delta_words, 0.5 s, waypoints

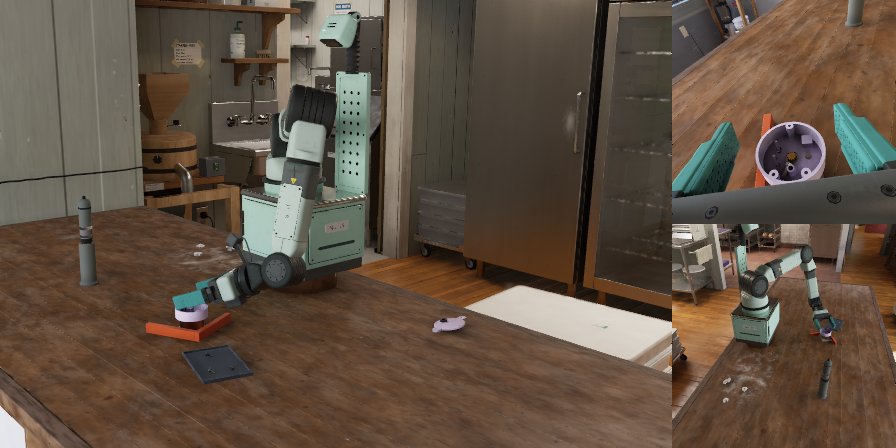R -298 514 1522, -90 34 28, 30 0 95, 90. Camera 597, 0 23 97, 100 -1 0

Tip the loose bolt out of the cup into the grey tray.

R down 4 away 1 tipaway 0
